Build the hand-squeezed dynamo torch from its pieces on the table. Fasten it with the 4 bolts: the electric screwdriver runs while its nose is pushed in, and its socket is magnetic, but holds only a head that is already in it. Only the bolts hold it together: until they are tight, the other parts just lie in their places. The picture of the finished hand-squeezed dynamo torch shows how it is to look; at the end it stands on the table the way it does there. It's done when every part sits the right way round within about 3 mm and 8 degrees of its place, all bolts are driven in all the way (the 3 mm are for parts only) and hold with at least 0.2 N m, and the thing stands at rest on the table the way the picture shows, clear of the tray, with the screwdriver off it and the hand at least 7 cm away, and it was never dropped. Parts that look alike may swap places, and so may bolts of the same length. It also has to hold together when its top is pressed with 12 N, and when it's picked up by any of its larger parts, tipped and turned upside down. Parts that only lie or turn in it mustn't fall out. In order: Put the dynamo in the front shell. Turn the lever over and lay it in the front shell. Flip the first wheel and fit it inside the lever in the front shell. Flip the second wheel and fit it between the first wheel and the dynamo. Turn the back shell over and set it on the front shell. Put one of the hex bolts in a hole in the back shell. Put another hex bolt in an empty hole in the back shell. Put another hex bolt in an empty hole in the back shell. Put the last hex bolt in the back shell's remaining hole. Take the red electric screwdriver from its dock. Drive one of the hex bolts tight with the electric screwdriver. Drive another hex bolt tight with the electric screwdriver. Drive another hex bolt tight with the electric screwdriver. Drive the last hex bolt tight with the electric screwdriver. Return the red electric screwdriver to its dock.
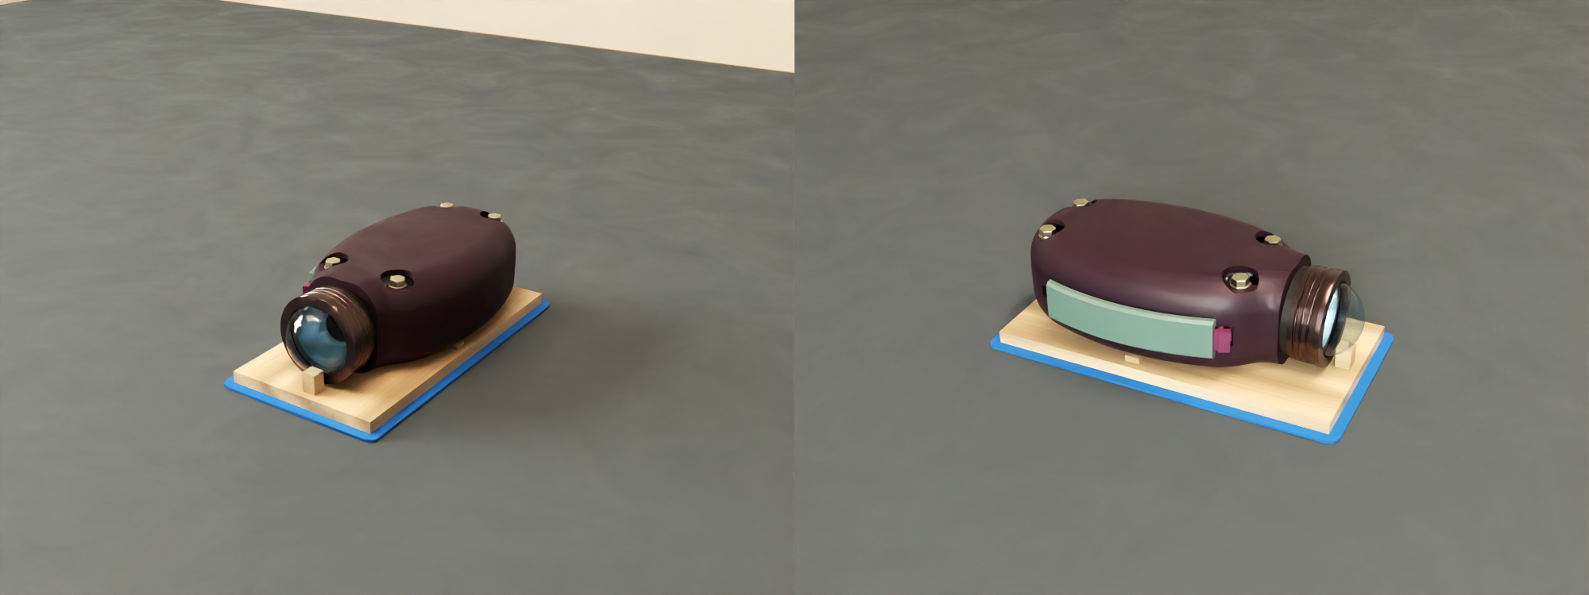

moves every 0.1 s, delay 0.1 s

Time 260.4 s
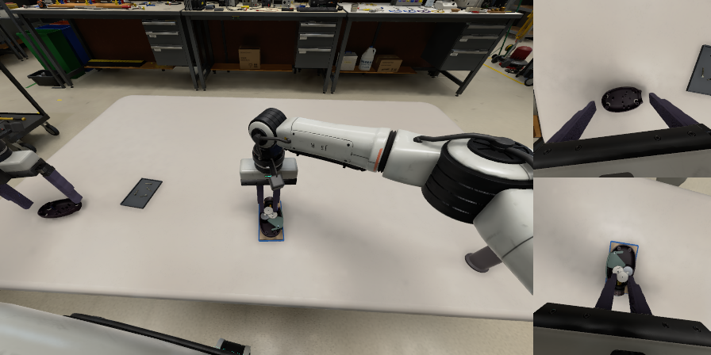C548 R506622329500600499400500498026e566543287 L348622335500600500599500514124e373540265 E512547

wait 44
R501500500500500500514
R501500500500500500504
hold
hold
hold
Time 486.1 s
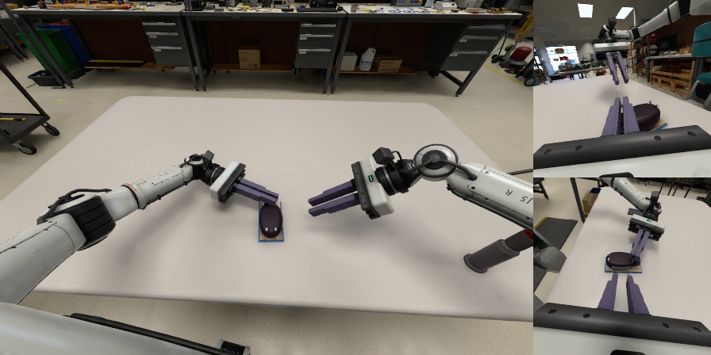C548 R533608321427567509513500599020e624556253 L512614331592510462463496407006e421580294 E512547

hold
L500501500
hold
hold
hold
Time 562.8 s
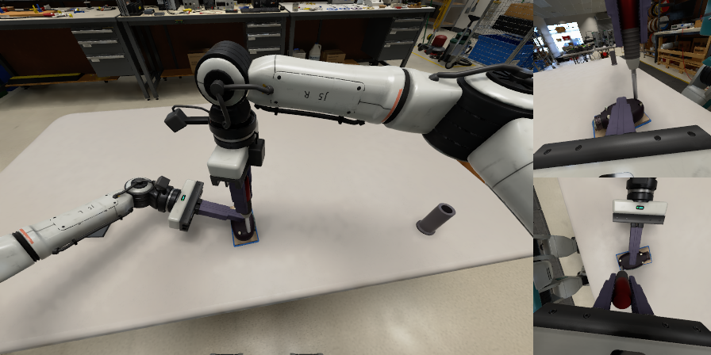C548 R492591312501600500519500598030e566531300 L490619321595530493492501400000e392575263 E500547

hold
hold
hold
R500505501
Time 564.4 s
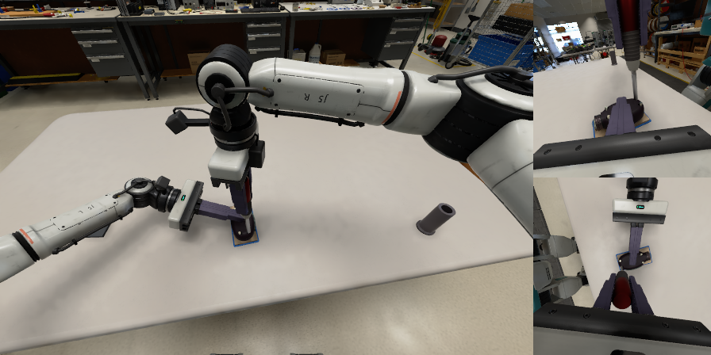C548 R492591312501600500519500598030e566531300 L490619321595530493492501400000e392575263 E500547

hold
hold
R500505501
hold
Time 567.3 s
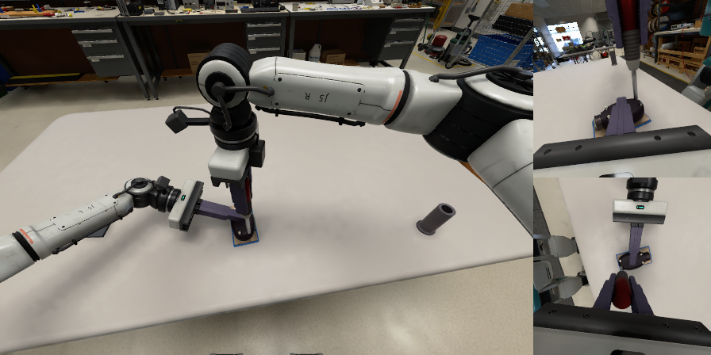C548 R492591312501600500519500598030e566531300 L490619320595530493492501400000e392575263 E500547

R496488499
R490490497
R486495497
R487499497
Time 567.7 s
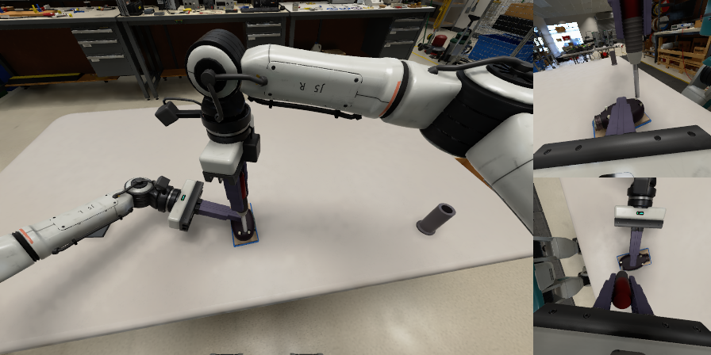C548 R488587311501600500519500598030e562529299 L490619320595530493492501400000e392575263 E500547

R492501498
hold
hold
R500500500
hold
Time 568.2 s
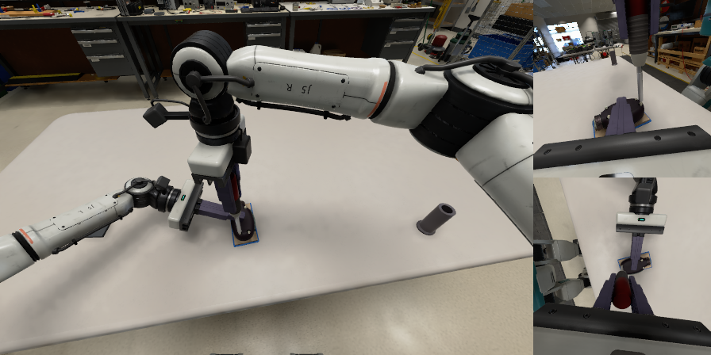C548 R486588310500600500519500598030e560529299 L490619320595530493492501400000e392575263 E500547

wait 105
R499499500
hold
hold
hold
hold
hold
hold
hold
hold
hold
hold
hold
hold
hold
hold
hold
hold
hold
hold
hold
hold
hold
hold
hold
hold
hold
hold
hold
hold
hold
hold
hold
hold
hold
hold
hold
hold
hold
hold
hold
hold
hold
hold
hold
hold
hold
hold
hold
hold
hold
hold
hold
hold
hold
R500500501
R500502501
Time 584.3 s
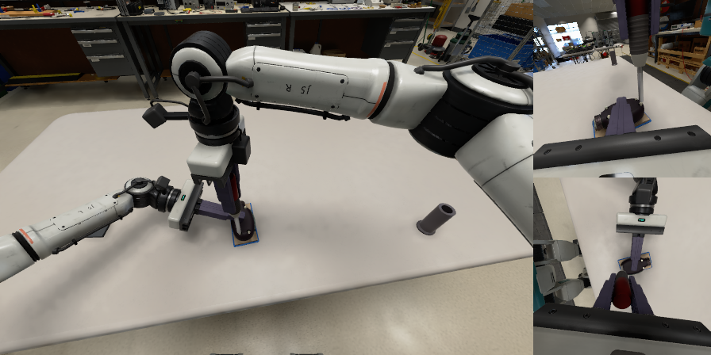C548 R486588310500600500519500598030e560529299 L490619320595530493492501400000e392575263 E500547

R500503500
R500502500
R500502500
R500502500
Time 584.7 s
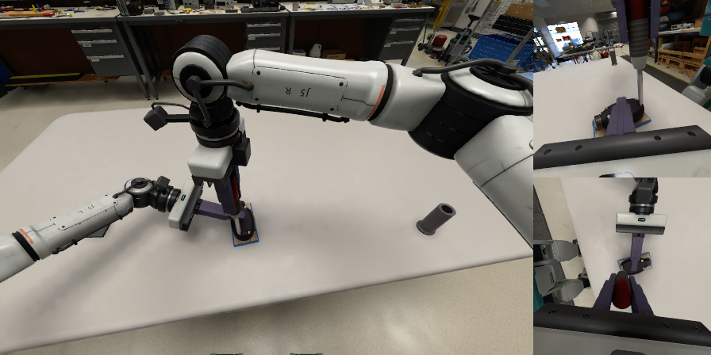C548 R486589310500600500519500598030e560529299 L490619320595530493492501400000e392575263 E500547

R500503500
R500505500
R500505500
R500505500
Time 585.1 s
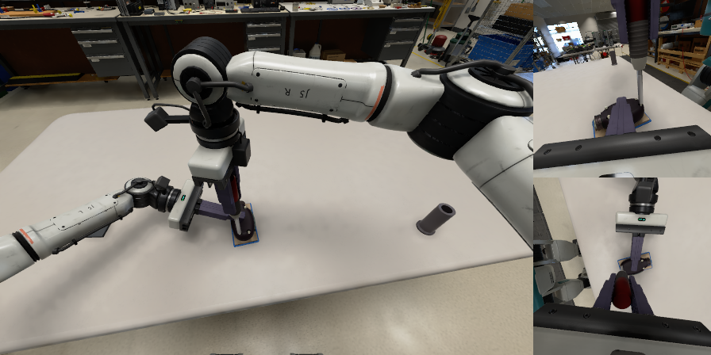C548 R486589310501600500519500598030e560530300 L490619321595530493492501400000e392575263 E500547

R500505500
R500505500
hold
hold
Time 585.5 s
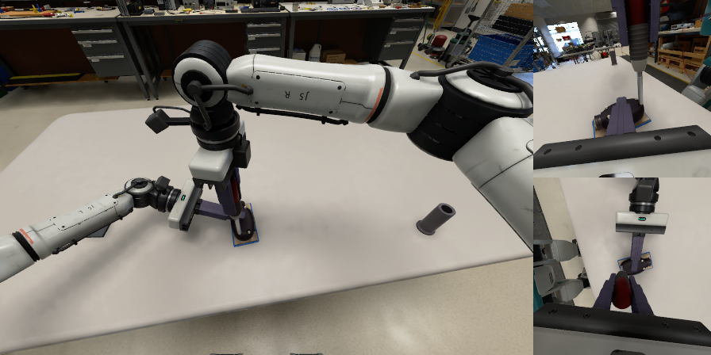C548 R486590310501600500519499598029e560530300 L490619321595530493492501400000e392575263 E500547

R500504500
R500505501
hold
hold
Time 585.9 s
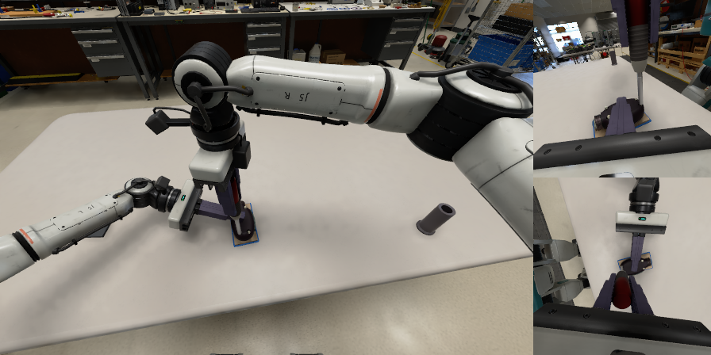C548 R486590310501600500519500598029e560530300 L490619321595530493492501400000e392575263 E500547

hold
hold
R500505500
hold
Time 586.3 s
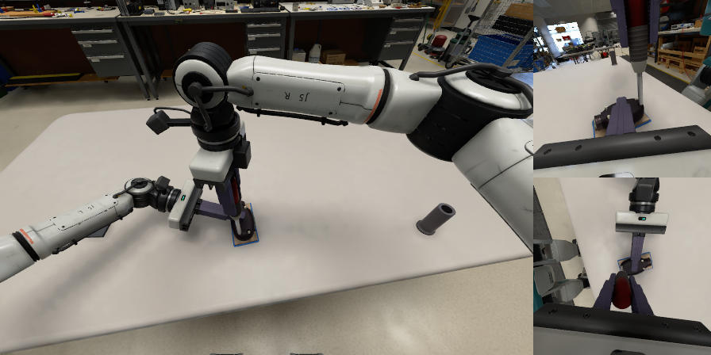C548 R486591310501600500519500598029e560530300 L490619321595530493492501400000e392575263 E500547

hold
hold
R500505500
hold
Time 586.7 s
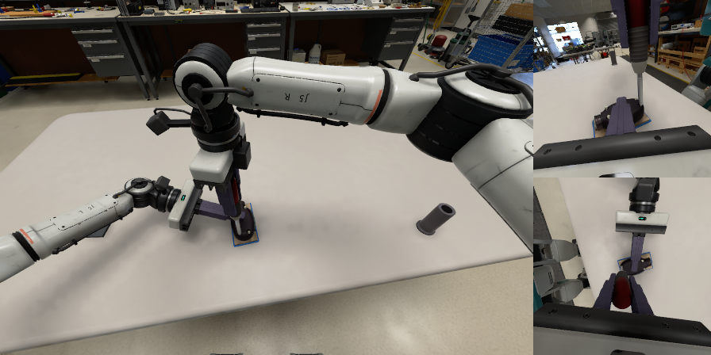C548 R486591310501600500519500598029e560530300 L490619321595530493492501400000e392575263 E500547

hold
hold
hold
hold
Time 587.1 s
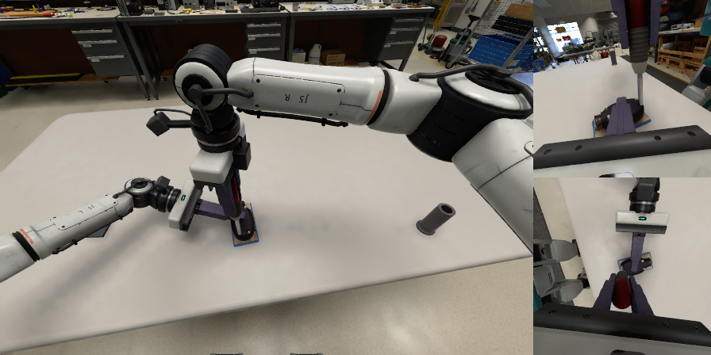C548 R486591310501600500519499598029e560530300 L490619321595530493492501400000e392575263 E500547

hold
R500505500
hold
hold
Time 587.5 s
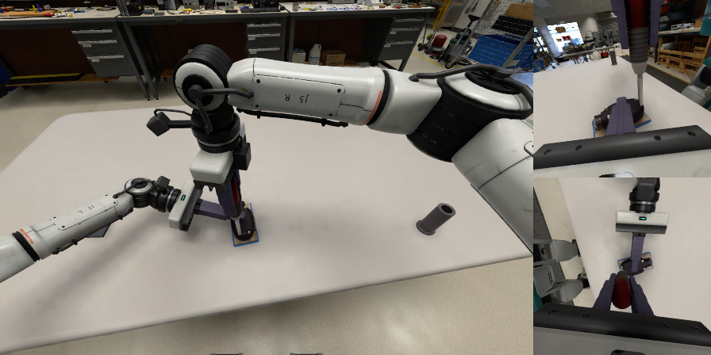C548 R486591310501600501519499598029e560530300 L490619321595530493492501400000e392575263 E500547

hold
hold
R500505501
hold
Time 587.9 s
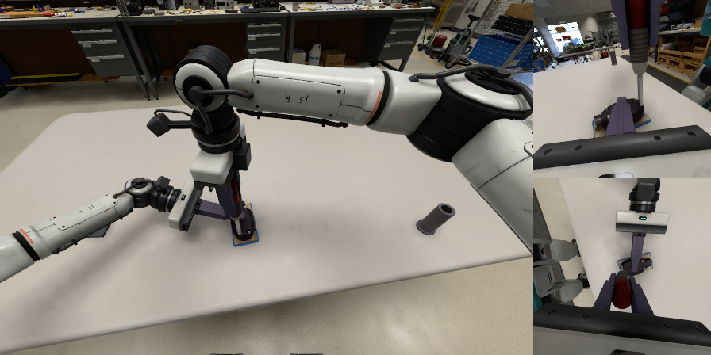C548 R486591310501600501519499598029e560531300 L490619321595530493492501400000e392575263 E500547

hold
R500505500
hold
hold
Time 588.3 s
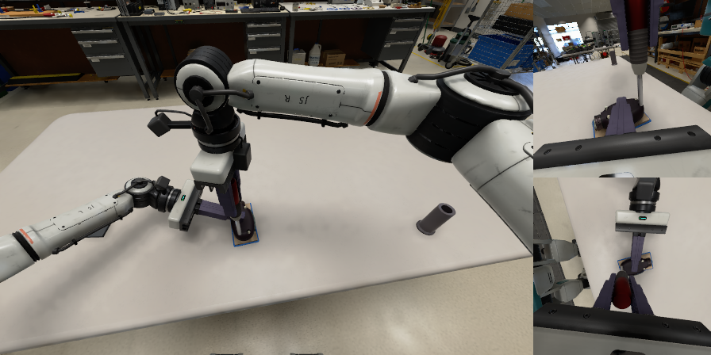C548 R486592310501600500519500598029e560531300 L490619321595530493492501400000e392575263 E500547

hold
hold
R500505500
hold
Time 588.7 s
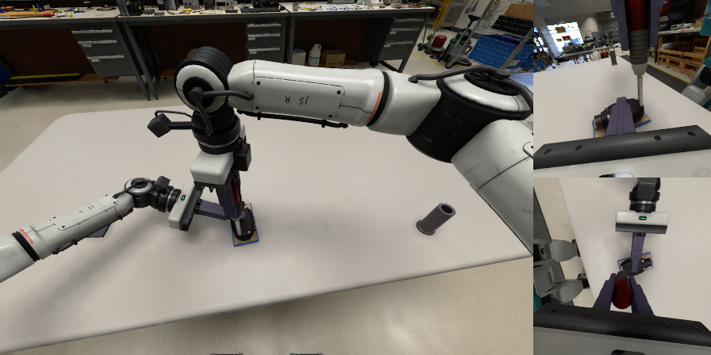C548 R486592310501600500519499598029e560531300 L490619321595530493492501400000e392575263 E500547

hold
R500505501
hold
R500505500
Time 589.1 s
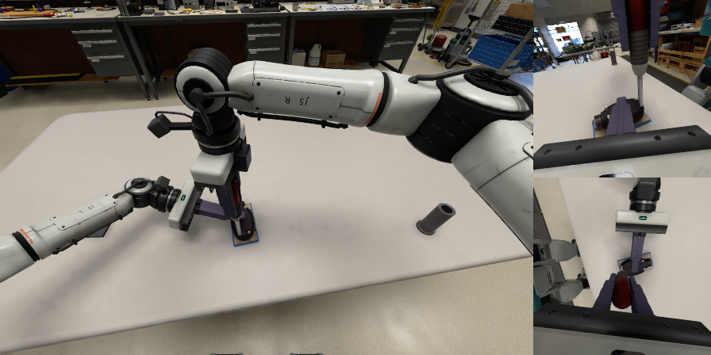C548 R486592310501600500519500598029e560531300 L490619321595530493492501400000e392575263 E500547

hold
hold
hold
R500505500
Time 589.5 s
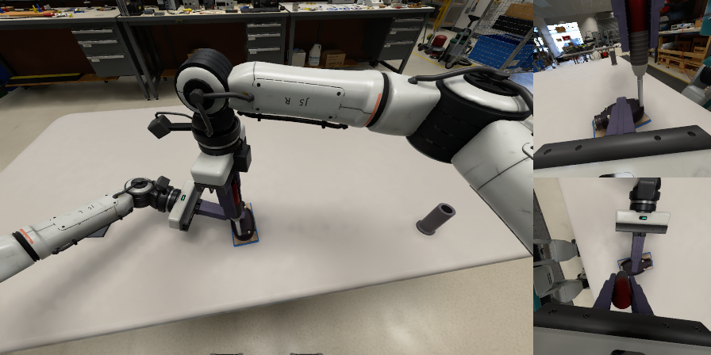C548 R486592310501600501519499598029e560531300 L490619321595530493492501400000e392575263 E500547

hold
hold
hold
hold
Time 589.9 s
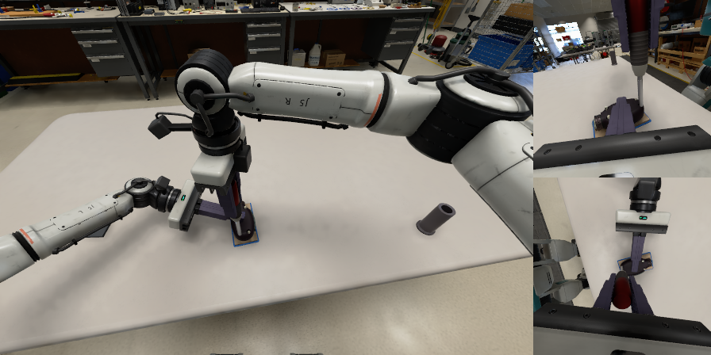C548 R486592310501600501519499598030e560531300 L490619321595530493492501400000e392575263 E500547

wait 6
R499504501
R499502501
R500500500
R500498500
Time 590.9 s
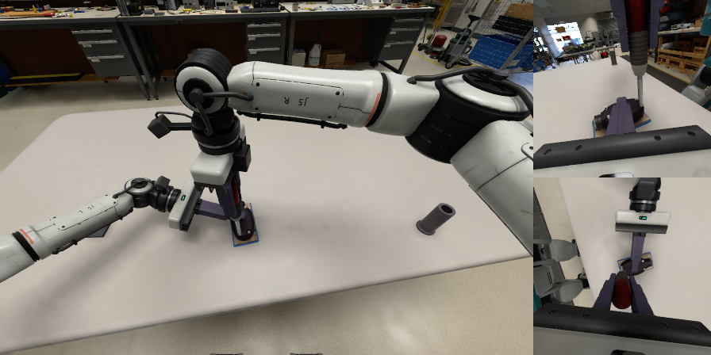C548 R486592310501600500519500598030e560531300 L490619321595530493492501400000e392575263 E500547

R500495500
R500490500
R500482500
R500480501
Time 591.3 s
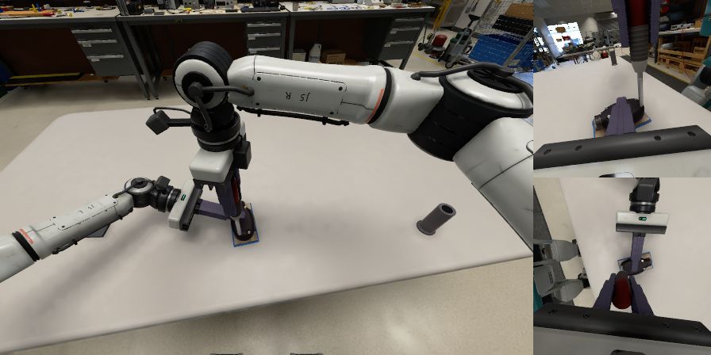C548 R486588310500600500519500598030e560528299 L490619320595530493492501400000e392575263 E500547

R499479503
R498480506
R496484512
R495489519
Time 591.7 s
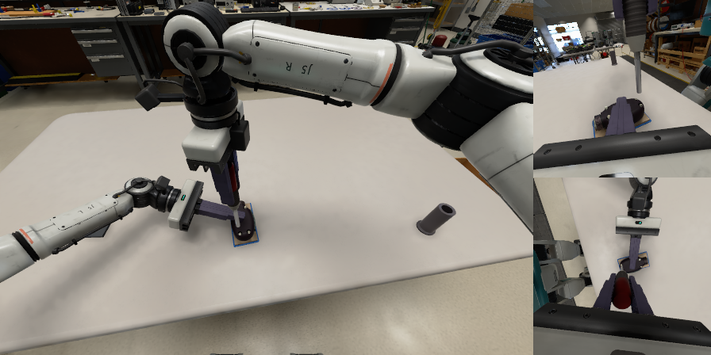C548 R485580312500600500519500598030e558524299 L490619320595530493492501400000e392575263 E500547

R494495525501500500500
R492499528
R492503527
R494507522
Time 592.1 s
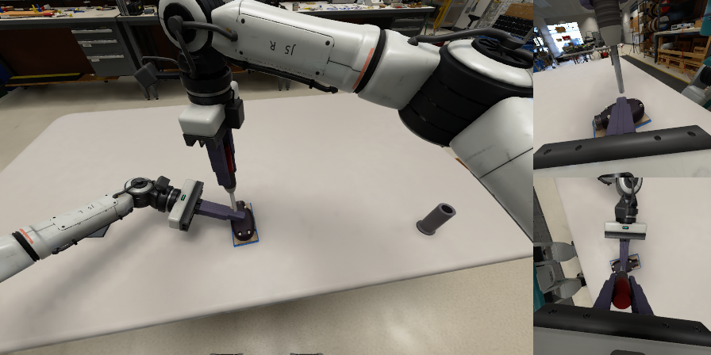C548 R482578323501600500519500598030e551524298 L490619320595530493492501400000e392575263 E500547

R496512514
R498515508
R499515504
R500513502
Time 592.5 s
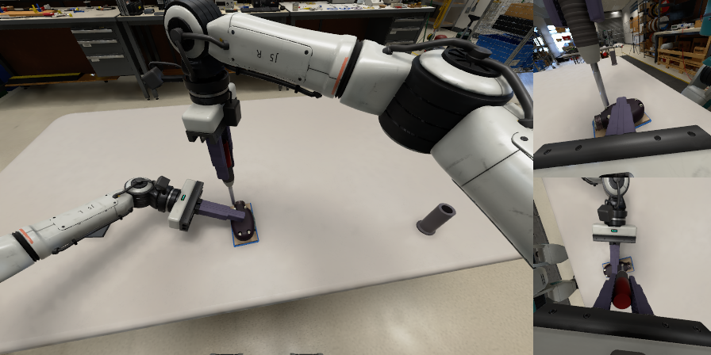C548 R481584329501600501519499598030e549527298 L490619320595530493492501400000e392575263 E500547

R500509500
R500505500
R500502500
hold
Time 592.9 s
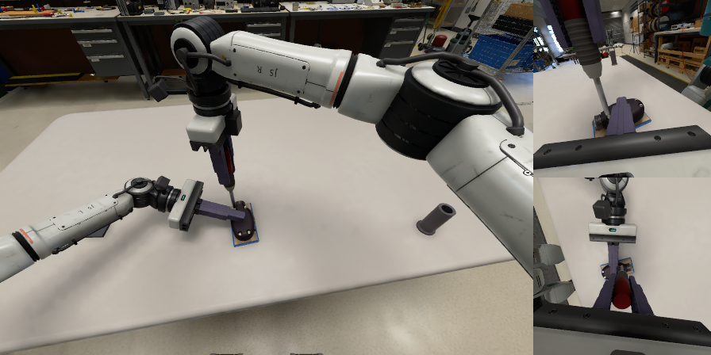C548 R481587329500600501519499598030e549528298 L490619320595530493492501400000e392575263 E500547

hold
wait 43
R500501500
R500503500
R501503500
